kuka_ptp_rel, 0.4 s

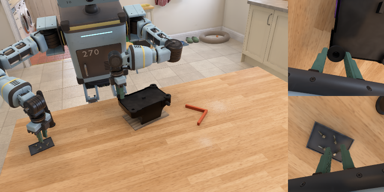R joints 97 61 -103 103 76 -77 172, 424 -377 809, -11 -14 -98, -81 59 0, 22. L joints 95 24 -88 120 -104 93 16, 350 51 912, 0 0 -100, 98 18 0, 39. Torso joints 455. Base. Camera 1402 -84 1550, -82 21 -53, 29 95 -7

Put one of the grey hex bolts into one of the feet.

L: PTP_REL {A1 -0.62, A2 0.10, A3 -0.56, A4 -0.33, A5 -0.91, A6 -0.53, A7 -0.33}
L: GRIP(0.0)
